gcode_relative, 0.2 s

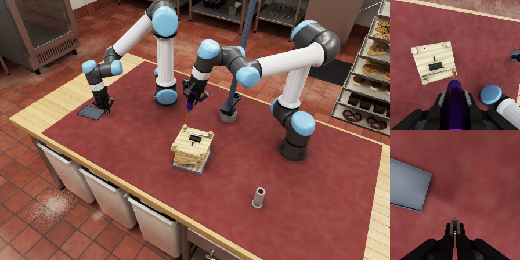R 406 -583 82, -1 17 -99, -53 83 15, 2. L 351 -43 353, 0 -26 -97, 0 -97 26, 30. Camera 1221 484 1143, -62 -36 -70, -52 86 2

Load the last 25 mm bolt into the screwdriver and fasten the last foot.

T1 G91 G1 X1.8 Y42.1 Z0.6 A5.5 B-3.3 C10.5 S0.0
T2 G91 G1 X15.2 Y-24.1 Z-4.2 A-5.5 B-0.1 C-0.1 S20.3
